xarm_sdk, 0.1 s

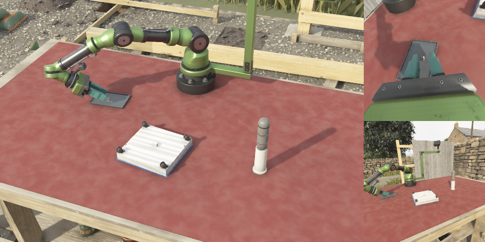R 261 -304 44, -36 74 -56, 90 44 0, 28. Camera 1655 613 1116, -74 -31 -60, -37 93 -2
arm.set_servo_cartesian([261.3, -303.6, 44.4, 179.5, -56.0, 116.7])
arm.set_gripper_position(256)

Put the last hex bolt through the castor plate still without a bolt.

arm.set_servo_cartesian([260.2, -302.9, 42.3, 179.3, -56.4, 117.4])
arm.set_gripper_position(121)
